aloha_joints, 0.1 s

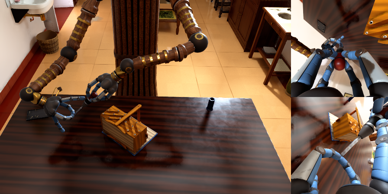R joints 49 35 -35 62 76 -104 -20, 690 -354 919, 5 84 -54, 98 6 19, 0, tips 0 -8 163, 137 0 165, -1 7 163, -137 0 164. L joints 22 74 -102 98 71 -32 -5, 659 -234 1042, 16 -73 -67, -2 67 -74, 28, tips 0 23 177, 22 0 177, 0 -24 178, -24 0 178. Torso joints 470. Base. Camera 1720 48 1982, -75 2 -66, 1 100 2
[0.383, 1.286, -1.782, 1.702, 1.231, -0.564, -0.090, 0.14, 0.000, 0.023, 0.177, 0.022, 0.000, 0.177, 0.000, -0.024, 0.178, -0.024, 0.000, 0.178, 0.864, 0.611, -0.608, 1.088, 1.322, -1.814, -0.352, 0.00, 0.000, -0.008, 0.163, 0.137, 0.000, 0.165, -0.001, 0.007, 0.163, -0.137, 0.000, 0.164, 0.470, 0.000, 0.000, 0.000]

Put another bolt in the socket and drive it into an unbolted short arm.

[0.384, 1.287, -1.782, 1.703, 1.231, -0.563, -0.093, 0.06, -0.002, -0.005, 0.160, -0.014, -0.001, 0.151, -0.001, 0.019, 0.147, 0.016, -0.001, 0.150, 0.864, 0.611, -0.608, 1.088, 1.322, -1.814, -0.352, 0.00, 0.000, -0.010, 0.163, 0.137, 0.000, 0.164, -0.001, 0.010, 0.163, -0.137, 0.000, 0.164, 0.470, 0.000, 0.000, 0.000]
